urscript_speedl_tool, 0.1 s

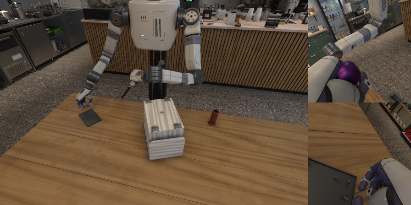R -464 669 796, 3 100 -8, -87 -1 -50, 2, tips 18 35 106, 18 59 108, 6 43 74, -10 40 66, -21 39 60. L -99 479 812, -13 87 48, 83 36 -43, 0, tips 37 -65 102, 20 -35 72, 6 -34 71, -9 -32 64, -22 -31 61. Base. Camera 712, 0 62 79, 100 0 0

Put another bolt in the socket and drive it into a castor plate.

speedl(in_tool([0.000, 0.000, 0.000, 0.00, 0.00, 0.00]), a=5) # right
rq_move(251) # right
set_thumb([0.000, 0.000, 0.000]) # right
set_index([0.000, 0.000, 0.000]) # right
set_middle([0.000, 0.000, 0.000]) # right
set_ring([0.000, 0.000, 0.000]) # right
set_little([0.000, 0.000, 0.000]) # right
speedl(in_tool([0.000, 0.000, 0.000, 0.00, 0.00, 0.00]), a=5) # left
rq_move(255) # left
set_thumb([0.000, 0.000, 0.000]) # left
set_index([0.000, 0.000, 0.000]) # left
set_middle([0.000, 0.000, 0.000]) # left
set_ring([0.000, 0.000, 0.000]) # left
set_little([0.000, 0.000, 0.000]) # left
set_base([0.000, 0.000, 0.00])
